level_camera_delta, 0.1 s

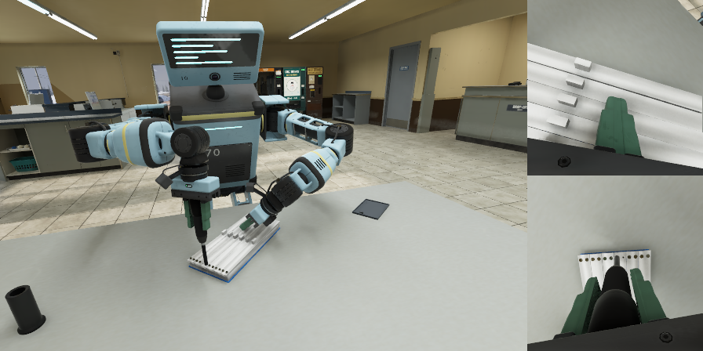R -178 319 578, -2 100 -8, -93 1 36, 34. L -83 433 755, -66 69 29, 41 2 91, 0. Base. Camera 474, -1 32 95, 100 4 0

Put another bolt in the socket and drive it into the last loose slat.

R500506499500500500466 L500502500500500500500
